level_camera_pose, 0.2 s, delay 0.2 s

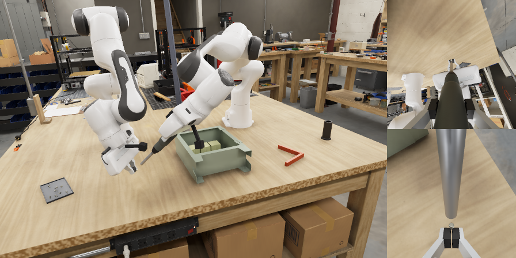R -257 491 847, 42 90 -10, -22 0 -98, 2. L -101 345 812, -68 71 16, -39 -18 -90, 37. Camera 582, -2 37 93, 100 5 0
R436623462542590490478500402002 L475586453432571516461482410037

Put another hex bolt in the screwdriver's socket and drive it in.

R436623462542590490478500402000 L472589453431571516452472417027
